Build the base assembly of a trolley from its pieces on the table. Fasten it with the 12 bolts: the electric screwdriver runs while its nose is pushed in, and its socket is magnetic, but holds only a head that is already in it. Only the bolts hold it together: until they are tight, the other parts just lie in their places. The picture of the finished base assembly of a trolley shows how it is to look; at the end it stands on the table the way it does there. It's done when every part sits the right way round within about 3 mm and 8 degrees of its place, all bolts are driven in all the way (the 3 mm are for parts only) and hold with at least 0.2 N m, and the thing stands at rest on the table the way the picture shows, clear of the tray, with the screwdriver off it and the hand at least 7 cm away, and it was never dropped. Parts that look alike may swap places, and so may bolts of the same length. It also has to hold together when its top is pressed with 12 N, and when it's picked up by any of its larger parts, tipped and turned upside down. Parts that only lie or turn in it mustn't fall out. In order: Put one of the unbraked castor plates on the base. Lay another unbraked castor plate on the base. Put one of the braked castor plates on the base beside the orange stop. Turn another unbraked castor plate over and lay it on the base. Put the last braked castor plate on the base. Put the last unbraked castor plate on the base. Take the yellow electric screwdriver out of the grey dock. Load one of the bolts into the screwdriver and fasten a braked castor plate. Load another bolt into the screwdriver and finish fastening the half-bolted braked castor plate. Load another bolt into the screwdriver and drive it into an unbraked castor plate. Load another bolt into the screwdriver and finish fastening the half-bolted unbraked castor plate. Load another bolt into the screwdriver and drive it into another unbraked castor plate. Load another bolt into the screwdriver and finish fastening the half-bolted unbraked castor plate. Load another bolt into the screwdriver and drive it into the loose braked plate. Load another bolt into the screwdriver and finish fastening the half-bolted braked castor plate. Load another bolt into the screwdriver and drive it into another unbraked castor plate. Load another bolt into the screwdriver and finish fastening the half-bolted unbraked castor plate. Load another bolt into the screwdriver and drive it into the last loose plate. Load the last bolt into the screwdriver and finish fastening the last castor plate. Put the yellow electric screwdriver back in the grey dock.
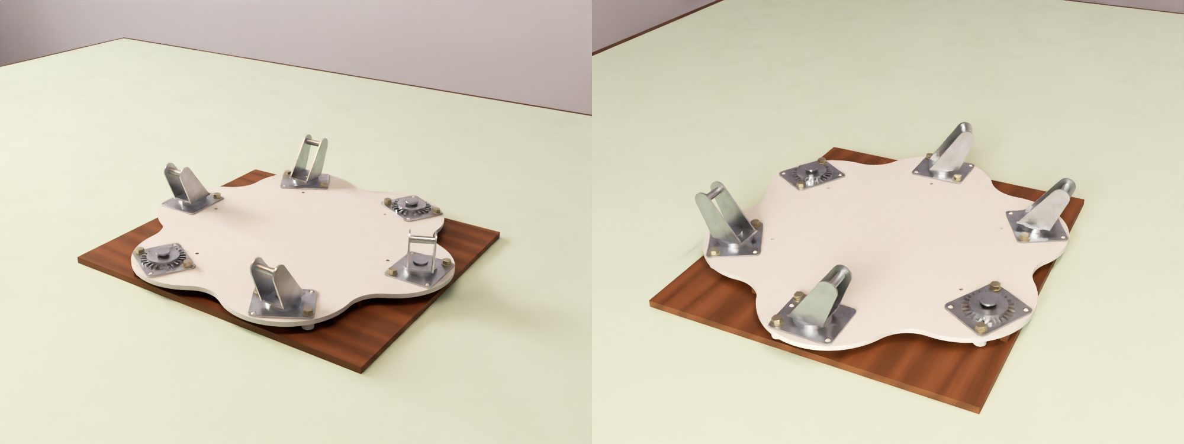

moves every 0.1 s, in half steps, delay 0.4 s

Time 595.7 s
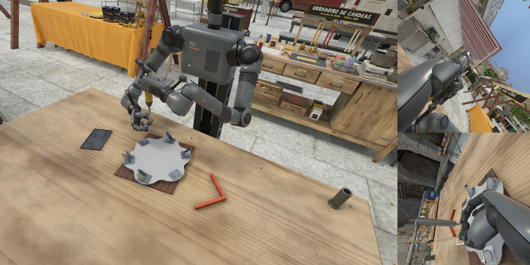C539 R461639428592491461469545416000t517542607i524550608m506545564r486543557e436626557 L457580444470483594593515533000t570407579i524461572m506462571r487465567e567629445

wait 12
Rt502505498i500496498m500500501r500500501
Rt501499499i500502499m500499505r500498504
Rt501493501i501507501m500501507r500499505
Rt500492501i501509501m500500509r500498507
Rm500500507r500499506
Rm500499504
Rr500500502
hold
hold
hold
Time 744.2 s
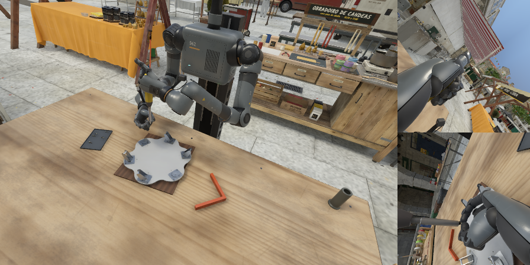C539 R461638428574490433443545431000t517540607i524553609m506544568r487541561e473636562 L456580444469484594593514533000t570407579i524462570m506463569r488467565e566629446

R499500504
R499500504
R497500503
hold
R501498498
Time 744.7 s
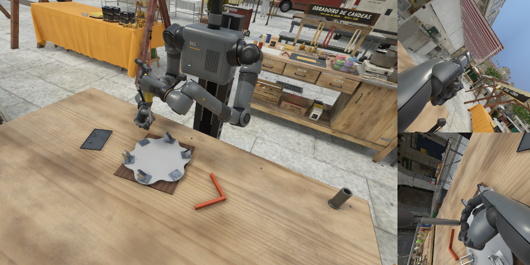C539 R461637429574490433443545431000t517540607i524553609m506544568r487541561e473636562 L456580444469485594593514533000t570407579i524462570m506463569r488467565e566629446

R503498497t501502499
R504500495
R504500495
hold
Lr500497494
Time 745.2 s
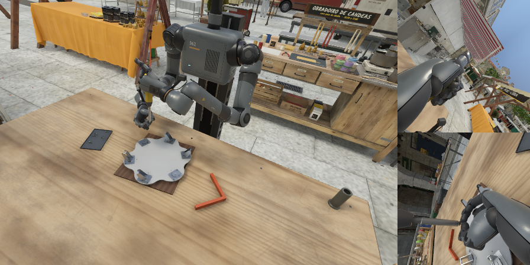C539 R460637429574490433443545431000t517540607i524553609m506544568r487541561e472636563 L456580444469484594593514533000t570407579i524462570m506463569r488467565e566629446

Lm500498494
R499498502
R499498504
R501500504502504501500
R501502502502512501500e525500506 Li500499495
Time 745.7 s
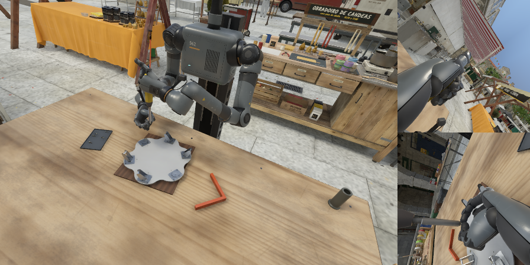C539 R461637428574490433443545431000t517540607i524553608m506544568r487541561e473636562 L456580444469485594593514533000t570407579i524462570m506464569r488467565e566629446

R502500501500516500500
R502498501498516499500e532496506
R502500501498506499500
R500500500500492500500
R498500499500486500500
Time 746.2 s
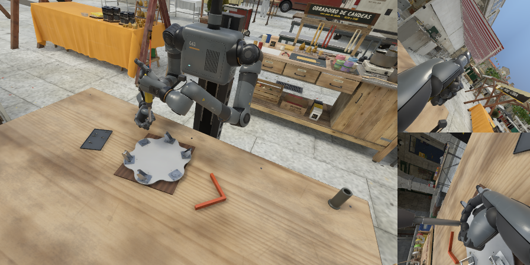C539 R461637428570491429439545435000t518540607i524553608m506544568r487541561e475636563 L456580444469484594593514533000t570407579i524462570m506464569r488467565e566629446

R498500499500484500500
R498500499500484500500
R498500499500484500500
R500500500500484500500
R499500502500484500500
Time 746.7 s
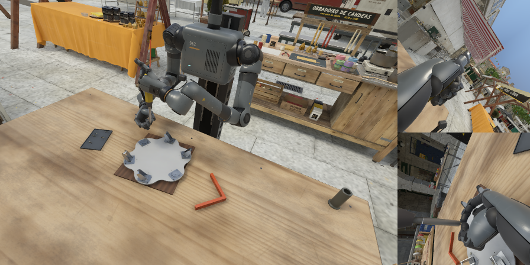C539 R461637428571490430441545433000t518540607i524553608m506544568r487541561e473636564 L456580444469484594593514533000t570407579i524462570m506464569r488467565e566629446

R498500501500488500500
R500498500
hold
R502498501
R500500500
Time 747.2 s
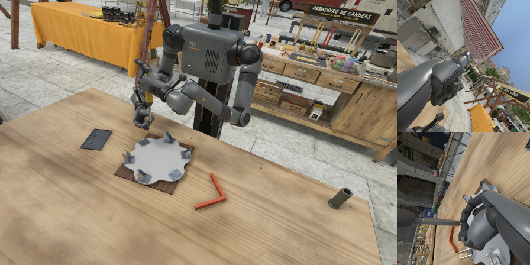C539 R461637429581490442452545425000t518540607i524553608m506544568r487541561e458634562 L456580444469484594593514533000t570407579i524462570m506464569r488467565e566629446

R500502500
R499506502
R499510502
R499510502
R500508500t501504499
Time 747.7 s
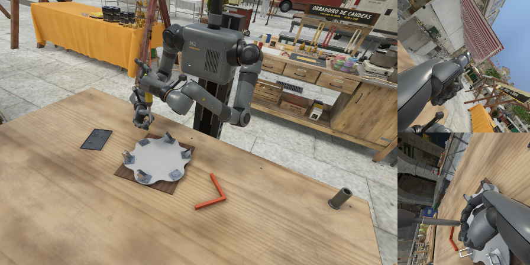C539 R461637428581490443452545424000t518540607i524553608m506544568r487541561e458634562 L456580444469484594593514533000t570407579i524462570m506464569r488467565e566629446

R502508501t500504498i500497499m500500499r500500499
R502506501t501505498
R500498500t501505497i500496498m500501498r500500498
Rt501505497i500495497m500501498r500501498
Rt501506497m500501498r500501498
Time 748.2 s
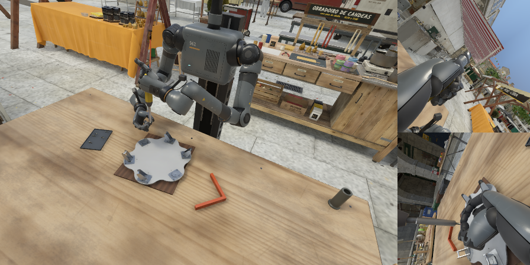C539 R461639429581490443452545424000t518541607i524551607m506544568r487541561e458634562 L456580444469484594593514533000t570407579i524462570m506464569r488467565e566629446

Ri500494497m500500498r500501498
Rm500500498
Rr500500499
Rr500500499
Rt501506497m500500499
hold
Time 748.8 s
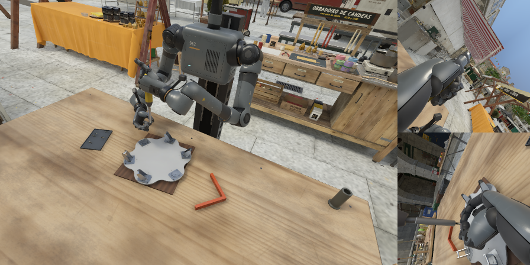C539 R461639429581490443452545424000t517542606i524551608m506545565r486543558e458634562 L456580444469484594593514533000t570407579i524462570m506464569r488467565e566629446

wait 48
Rt502503498i500497498m500500502r500499502
Rt501496500i500504500m500499507r500498506
Rt501491501i501508501m500499507r500499507
Rt500491501i501508501m500500506r500500507
Rt500494501m500500506r500499505
Rr500499503
Ri500501500
hold
